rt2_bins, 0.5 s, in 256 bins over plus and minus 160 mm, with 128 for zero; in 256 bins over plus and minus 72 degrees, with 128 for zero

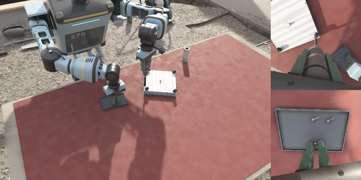R 592 -18 27, 1 0 -100, -7 100 0, 11. L 583 178 191, 0 0 -100, 36 -93 0, 36. Base. Camera 1362 -310 909, -63 34 -70, 47 88 1

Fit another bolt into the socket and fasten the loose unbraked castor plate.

0 128 128 128 128 128 128 229 129 130 121 128 128 128 253 128 128 128
